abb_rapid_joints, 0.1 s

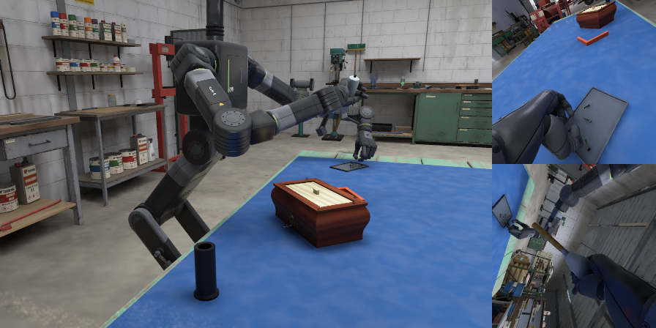R joints 50 37 -53 103 -52 23 43, 518 16 319, 79 61 -11, -56 78 29, 0, tips 18 67 115, 20 79 126, 4 43 122, -12 59 120, -29 68 109. L joints 48 40 -32 42 88 -87 -74, 493 389 25, -25 -9 -96, -45 89 3, 8, tips 17 -31 106, 18 -64 108, 6 -43 74, -10 -41 66, -22 -39 59. Torso joints 312. Base. Camera 580 -1256 401, -34 91 -24, 94 34 -1
T_ROB_R: MoveAbsJ [49.8,37.0,-52.9,103.3,-52.2,23.1,43.2], vmax, fine, tool0;
T_ROB_R: g_MoveTo 0.0;
T_ROB_R: Set_thumb [17.9,66.7,115.2];
T_ROB_R: Set_index [20.5,78.6,125.5];
T_ROB_R: Set_middle [4.3,42.9,122.2];
T_ROB_R: Set_ring [-12.4,59.4,120.1];
T_ROB_R: Set_little [-28.6,68.3,108.9];
T_ROB_L: MoveAbsJ [48.4,40.3,-32.2,41.6,88.1,-86.8,-73.9], vmax, fine, tool0;
T_ROB_L: g_MoveTo 8.0;
T_ROB_L: Set_thumb [17.2,-30.6,106.5];
T_ROB_L: Set_index [17.7,-63.7,107.6];
T_ROB_L: Set_middle [5.8,-43.5,74.2];
T_ROB_L: Set_ring [-10.2,-40.6,66.0];
T_ROB_L: Set_little [-21.5,-39.3,59.1];
Set_torso [312.4];
Set_base [0.0,0.0,0.0];

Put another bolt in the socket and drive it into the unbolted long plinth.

T_ROB_R: MoveAbsJ [50.2,37.2,-53.3,103.5,-52.3,22.9,43.9], vmax, fine, tool0;
T_ROB_R: Set_thumb [19.6,87.5,100.6];
T_ROB_R: Set_index [20.6,72.9,125.5];
T_ROB_R: Set_middle [5.6,34.3,117.4];
T_ROB_R: Set_ring [-12.3,59.8,119.9];
T_ROB_R: Set_little [-28.4,68.0,108.9];
T_ROB_L: MoveAbsJ [39.0,45.4,-27.3,55.5,89.6,-77.6,-57.5], vmax, fine, tool0;
T_ROB_L: g_MoveTo 8.3;
T_ROB_L: Set_thumb [17.3,-29.8,106.6];
T_ROB_L: Set_index [17.3,-63.7,107.5];
T_ROB_L: Set_middle [5.7,-43.5,74.2];
T_ROB_L: Set_ring [-10.2,-40.6,66.1];
T_ROB_L: Set_little [-21.6,-39.4,58.9];
Set_base [0.0,-0.1,0.0];
